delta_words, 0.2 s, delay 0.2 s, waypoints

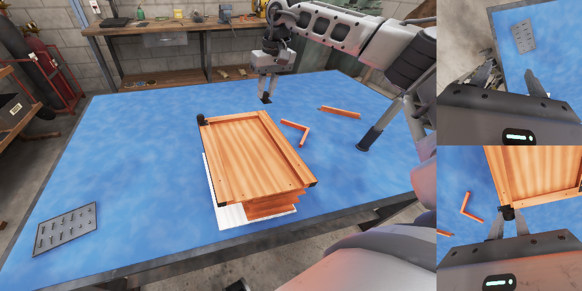R 148 268 503, 0 100 0, -97 0 -23, 23. L -400 229 115, 0 100 0, 14 0 99, 69. Base. Head -24 45. Camera 1279, 0 71 71, 100 0 0

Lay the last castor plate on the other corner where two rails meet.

R left 3 down 27 away 3 close 23 L right 0 tipaway 0 B500500500 E499500
